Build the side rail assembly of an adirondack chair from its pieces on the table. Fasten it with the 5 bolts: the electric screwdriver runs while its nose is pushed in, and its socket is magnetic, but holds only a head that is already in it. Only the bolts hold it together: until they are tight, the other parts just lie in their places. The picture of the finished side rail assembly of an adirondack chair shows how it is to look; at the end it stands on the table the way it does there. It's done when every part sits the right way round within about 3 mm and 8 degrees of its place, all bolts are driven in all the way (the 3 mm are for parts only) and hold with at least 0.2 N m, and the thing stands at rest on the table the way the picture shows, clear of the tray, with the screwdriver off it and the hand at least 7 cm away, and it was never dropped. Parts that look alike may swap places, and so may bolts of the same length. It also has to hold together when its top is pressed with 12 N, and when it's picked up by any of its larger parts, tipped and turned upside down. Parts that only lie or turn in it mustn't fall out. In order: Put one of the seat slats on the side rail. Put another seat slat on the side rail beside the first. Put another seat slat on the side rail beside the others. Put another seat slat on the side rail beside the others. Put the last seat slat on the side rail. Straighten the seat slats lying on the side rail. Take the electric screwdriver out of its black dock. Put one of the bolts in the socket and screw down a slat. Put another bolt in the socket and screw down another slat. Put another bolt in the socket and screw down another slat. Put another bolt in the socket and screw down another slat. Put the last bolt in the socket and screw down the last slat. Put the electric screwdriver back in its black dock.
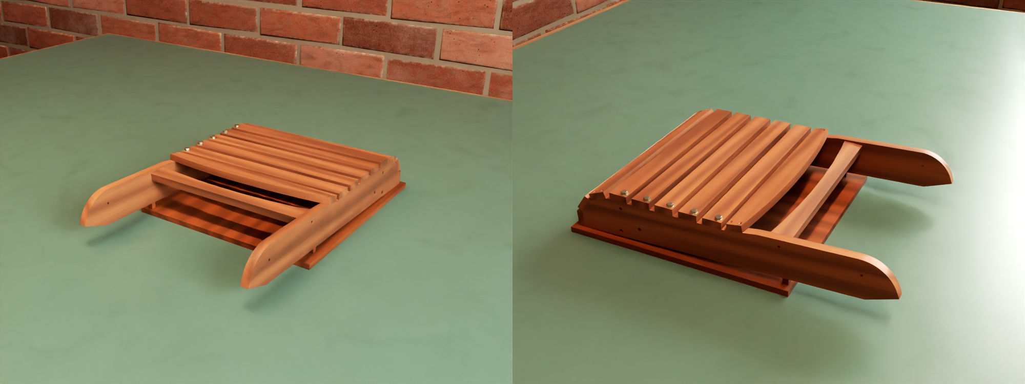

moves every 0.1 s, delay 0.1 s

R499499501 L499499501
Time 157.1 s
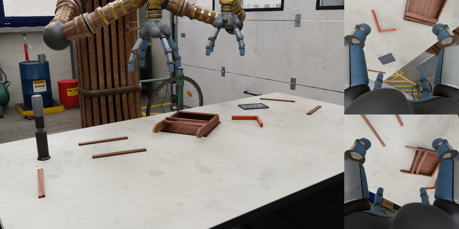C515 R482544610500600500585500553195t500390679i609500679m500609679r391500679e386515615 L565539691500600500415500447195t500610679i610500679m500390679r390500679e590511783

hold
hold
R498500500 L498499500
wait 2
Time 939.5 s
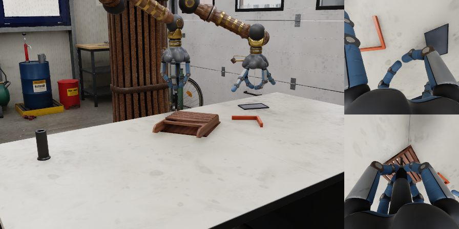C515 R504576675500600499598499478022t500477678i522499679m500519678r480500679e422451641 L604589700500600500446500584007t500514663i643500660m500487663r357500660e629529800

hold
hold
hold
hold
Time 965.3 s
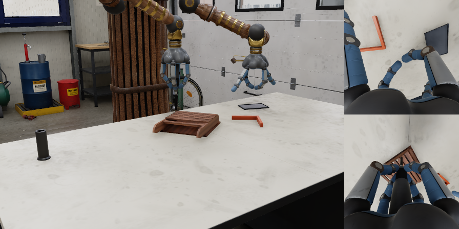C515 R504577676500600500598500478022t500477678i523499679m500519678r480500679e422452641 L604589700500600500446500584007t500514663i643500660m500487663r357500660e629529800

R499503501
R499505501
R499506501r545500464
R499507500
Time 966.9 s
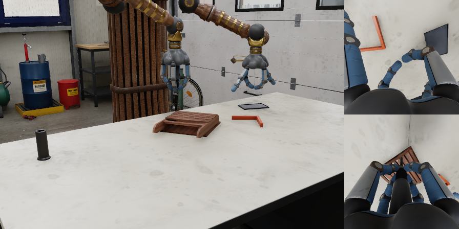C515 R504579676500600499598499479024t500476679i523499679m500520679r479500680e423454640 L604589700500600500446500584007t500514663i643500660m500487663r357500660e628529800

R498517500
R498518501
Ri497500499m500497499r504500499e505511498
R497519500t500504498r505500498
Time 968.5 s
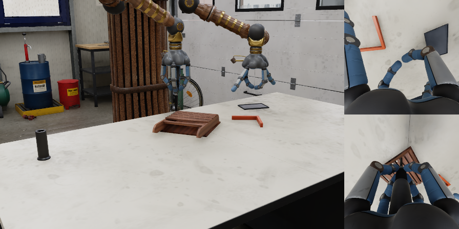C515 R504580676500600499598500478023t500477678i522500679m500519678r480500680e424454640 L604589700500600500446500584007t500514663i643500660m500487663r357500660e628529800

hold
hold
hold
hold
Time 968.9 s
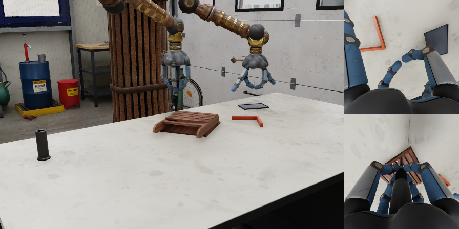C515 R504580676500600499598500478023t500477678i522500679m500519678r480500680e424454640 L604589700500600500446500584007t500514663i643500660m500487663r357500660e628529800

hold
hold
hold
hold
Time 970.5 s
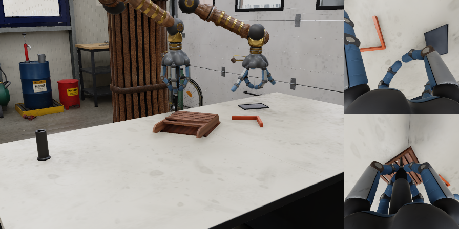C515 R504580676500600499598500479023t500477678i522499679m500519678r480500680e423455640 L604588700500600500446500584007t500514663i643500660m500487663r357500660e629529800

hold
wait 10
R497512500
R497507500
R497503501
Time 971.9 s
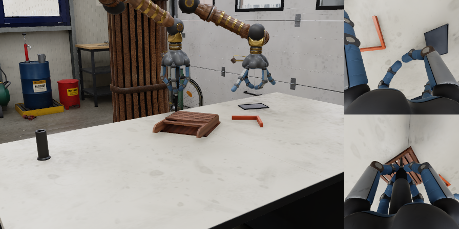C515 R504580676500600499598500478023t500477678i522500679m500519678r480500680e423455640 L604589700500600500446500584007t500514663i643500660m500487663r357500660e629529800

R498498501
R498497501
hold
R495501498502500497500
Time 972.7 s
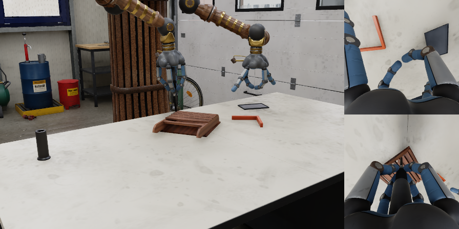C515 R500579673513599508597489478023t500477678i522500679m500519679r480501680e408456641 L604589700500600500446500584007t500514663i643500660m500487663r357500660e629529800

R482506488510500485500
R483506488510500486500e442527516
R484506490508501488500
R489502494505501492500
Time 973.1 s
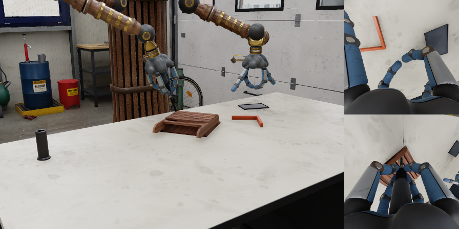C515 R493581669534591522592471475023t500477678i522500679m500519679r480501680e380466648 L604588700500600500446500584007t500514663i643500660m500487663r357500660e629529800

R495496498502500496500
R495490497
R491487493
R482486484499500501500e486489510
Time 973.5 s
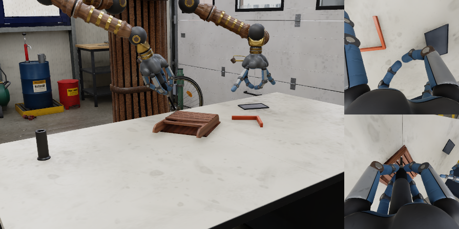C515 R490579667540588525591466474023t500477678i522500679m500519679r480501680e369471654 L604589700500600500446500584007t500514663i643500660m500487663r357500660e628529800

R472487475499500502500 Le501500498
R467487470498500503500
R466488470498500503500
R465491470498500504500e483493513
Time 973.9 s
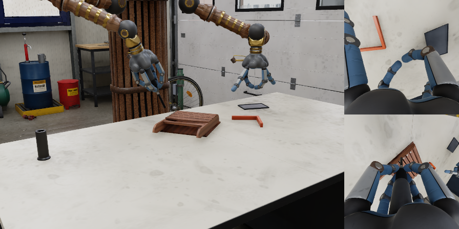C515 R477574656537590522592469475023t500477678i522500679m500519679r480501680e361465660 L604588700500600500446500584007t500514663i643500660m500487663r357500660e629529800

R464492470498500504500
R465493469497500504500e489491510
R466494469497500504500
R466494469497500505500e495491506
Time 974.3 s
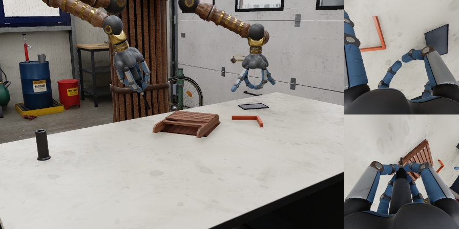C515 R463571644533592520593472475023t500477678i522500679m500519679r480501680e352462667 L604588700500600500446500584007t500514663i643500660m500487663r357500660e629528800

R467495470497500505500
R467494469497500505500e498492504
R466493468496500505500
R465492468496500505500e500493503
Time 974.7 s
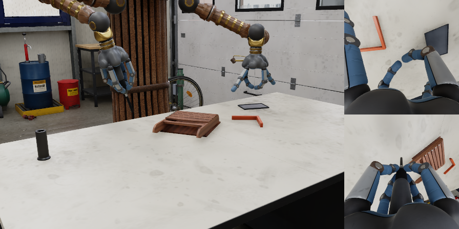C515 R445569627526595516595478477023t500477678i522500679m500519679r480501680e349459671 L604589700500600500446500584007t500514663i643500660m500487663r357500660e629528800

R465492469497500505500
R466492470497500506500e502494500
R467492470496500506500
R468492470496500505500e503495498
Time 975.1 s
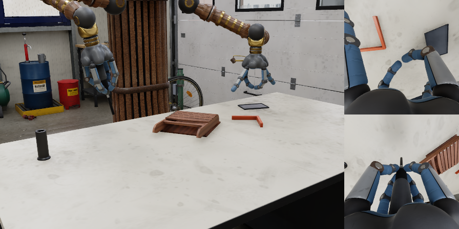C515 R429566613519598512596484477023t500477678i522500679m500519679r480501680e348456673 L604588700500600500446500584007t500514663i643500660m500487663r357500660e629529800

R468492470496500505500
R467491469496500505500e505497496
R466492469497501505500
R466492468497501505500m500457465e506500494
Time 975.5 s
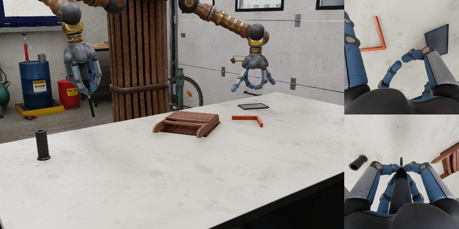C515 R413563599512599507597490478023t500477678i522500679m500519679r480501680e348455674 L604589700500600500446500584007t500514663i643500660m500487663r357500660e629528800

R466492469497500505500
R466492467496500505500e508502492
R465492466496500504500
R467492466497500504500e511506489
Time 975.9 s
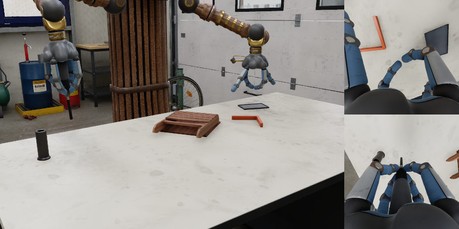C515 R397561584506600504597495478023t500477678i522500679m500519679r480501680e349455672 L604589700500600500446500584007t500514663i643500660m500487663r357500660e629528800

R469493469497500504500
R471496471497500504500e513509487
R473501474498500503500
R481505483498500502500
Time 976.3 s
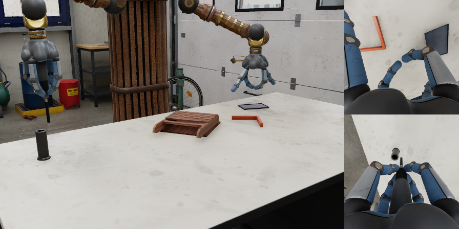C515 R382560570501600501598499478023t500477678i522500679m500519679r480501680e353459667 L604589700500600500446500584007t500514663i643500660m500487663r357500660e629529800

R489507492
R496504498
R500500501
hold
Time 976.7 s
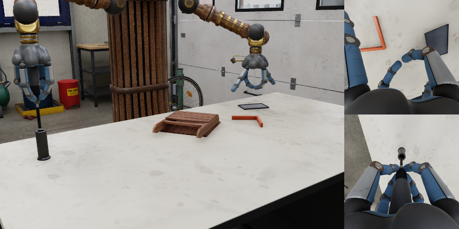C515 R377563566500600500598500478023t500477678i522500679m500519679r480501680e354464665 L604588700500600500446500584007t500514663i643500660m500487663r357500660e629529800

hold
hold
hold
hold
hold
hold
hold
hold
hold
hold
hold
hold
hold
Rm499457465
hold
hold
hold
hold
hold
hold
hold
hold
hold
hold
hold
Ri456500466
hold
hold
hold
hold
hold
hold
hold
hold
hold
hold
hold
hold
hold
hold
hold
Rr546499464
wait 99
Rr546500464
hold
hold
hold
hold
hold
hold
hold
hold
hold
hold
hold
hold
hold
hold
hold
hold
hold
hold
hold
hold
hold
hold
hold
hold
hold
hold
R500502502500500501500e506502495
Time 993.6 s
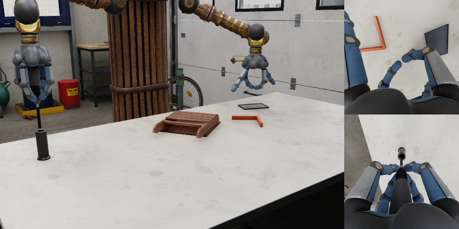C515 R378563566500600500598500478023t500477678i522500679m500519679r480501680e354463665 L604589700500600500446500584007t500514663i643500660m500487663r357500660e629529800

R501508503
R501514502
R500517501t500531480
R500518502e506513493
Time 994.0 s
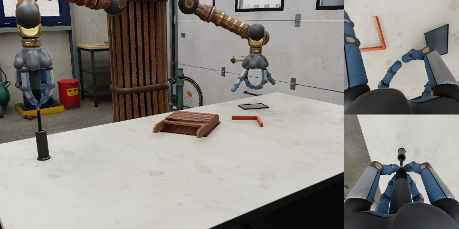C515 R378566567499600500598501478023t500477678i522500679m500519679r480501680e355465664 L604589700500600500446500584007t500514663i643500660m500487663r357500660e629529800

R501518503500500500500 Le499498498
R501518503
R501518502m499456464
R500520502
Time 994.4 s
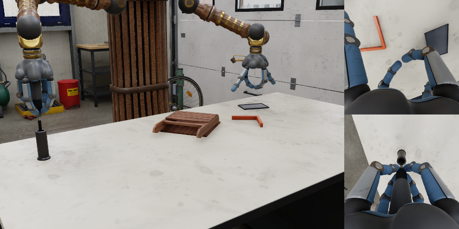C515 R378576567499600501598501478023t500477678i522500679m500519679r480501680e356469663 L604588699500600500446500584007t500514663i643500660m500487663r357500660e629528800

R500517501
R500514502
R501511502
R500506501
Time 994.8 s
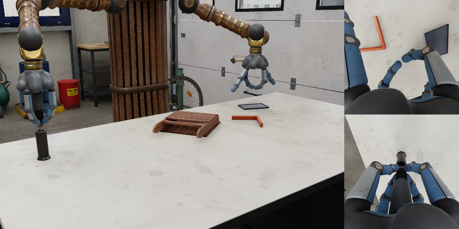C515 R378585567499600501598501478023t500477679i522500679m500519679r480501680e357476662 L604589700500600500446500584007t500514663i643500660m500487663r357500660e629529800

R500503501
R500502501
R500502502r546499464
R500502502
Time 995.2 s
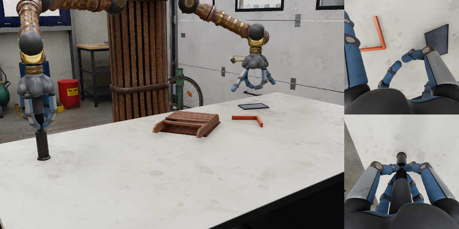C515 R378588567499600501598501478023t500477679i522500679m500519679r480501680e357478662 L604589700500600500446500584007t500514663i643500660m500487663r357500660e629529800

R500501502
R500501502
R500501501
R500500501
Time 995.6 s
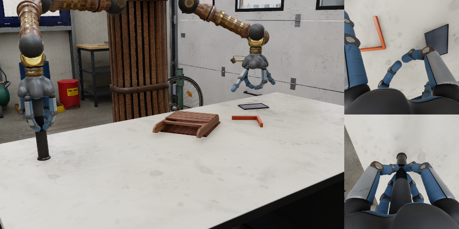C515 R378590567499600500598501478023t500477679i522500679m500519679r480500680e357480662 L604589700500600500446500584007t500514663i643500660m500487663r357500660e629529800

R501500500
R501501500
hold
hold
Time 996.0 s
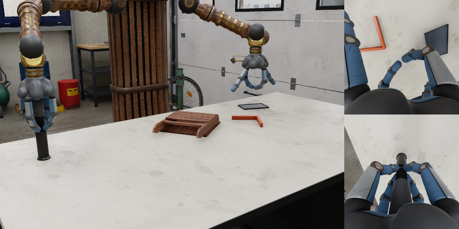C515 R378591567499600501598501478023t500477679i522500679m500519679r480500680e357480661 L604589700500600500446500584007t500514663i643500660m500487663r357500660e629529800

R500500500i456501466r545499464
Rt500531479
hold
R500501500t500525484i463501474m499463473r538499473
Rt500510495i484500492m499485492r516500492
Rt500499500i501500500m500501500r499500500
Rt500499500
Rt500499499i501500499m500501499r499500499
Rt500499499i501500499m499501499r498500499
Rt500496499i503500499m499505499r494500499
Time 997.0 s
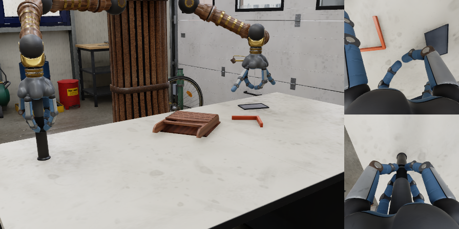C515 R378591567499600500598501478028t500474679i526500680m501522679r478500680e358480661 L604589700500600500446500584007t500514663i643500660m500487663r357500660e629529800

Rt500489500i509500499m499514500r487500500
Rt500485501i516501499m500517501r483500500
Rt500483501i517500500m500519501r482500500
Rt500488500i514500500m500514500r485500500
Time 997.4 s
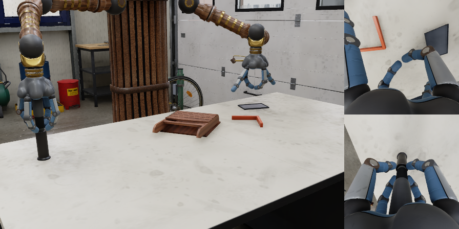C515 R378591566499600500598501478050t500464679i534500678m500533679r467500679e358480661 L604589700500600500446500584007t500514663i643500660m500487663r357500660e629529800

Rt500494500
Rt500499500i503500500r496500500
hold
hold
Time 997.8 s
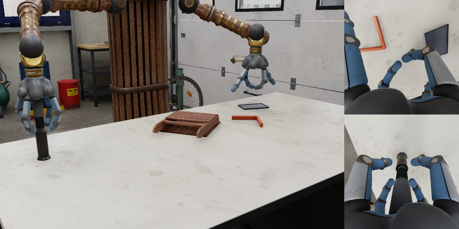C515 R377591566499600500598501478074t500453679i547500678m500547679r453500679e357480661 L604589700500600500446500584007t500514663i643500660m500487663r357500660e629529800

hold
R501501502
R500497502e504497497
R499490502
R500476502
R502463502
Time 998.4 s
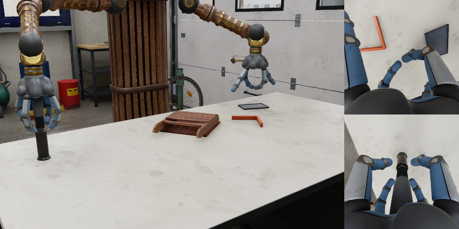C515 R377589566499600500598501478074t500453679i547500678m500547679r453500679e357478661 L604589699500600500446500584007t500514663i643500660m500487663r357500660e629529800

R502454502e501475501
R502450501
R502449500
R500452501e503476501
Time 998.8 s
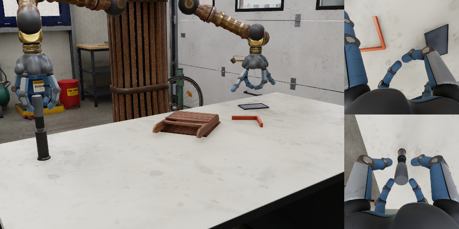C515 R378571566499600500598501478074t500453679i547500678m500547679r453500679e356467664 L604589700500600500446500584007t500514663i643500660m500487663r357500660e629530800

R498463502
R499475502
R500488502
hold
